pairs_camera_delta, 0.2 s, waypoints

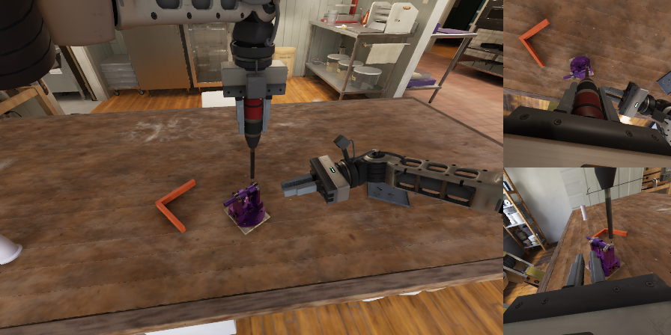R 84 49 477, -97 24 4, -13 -64 76, 12. L 2 -86 426, 0 75 66, 99 -9 10, 37. Base. Camera 476, 0 -76 -65

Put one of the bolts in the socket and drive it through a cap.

R: position x=+0 y=+0 z=+0 | L: position x=+0 y=-1 z=-1 grip=-37 | base forward=+0 left=+0 turn_left=+0.0
